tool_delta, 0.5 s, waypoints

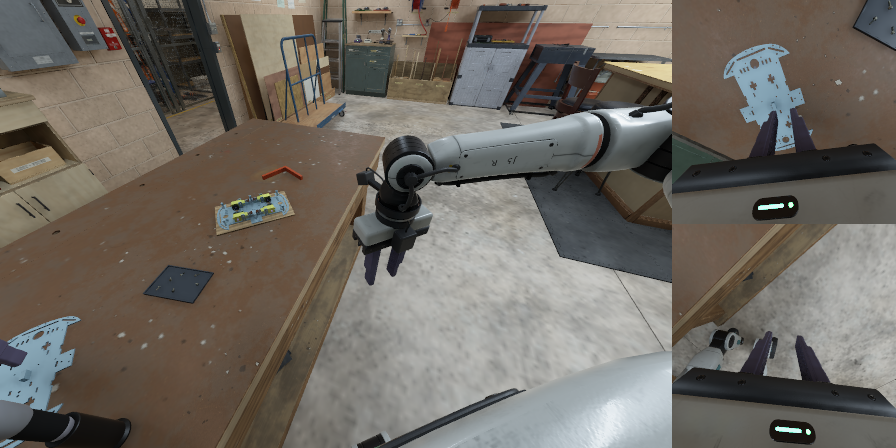R 97 408 281, 0 100 0, 92 0 39, 44. L -617 469 130, 1 100 0, 94 -1 35, 24. Base. Head -18 43. Camera 552, 0 68 73, 100 0 0

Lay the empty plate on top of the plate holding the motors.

R500500500500500499500 L504479536501500479500 B500500500 E504501
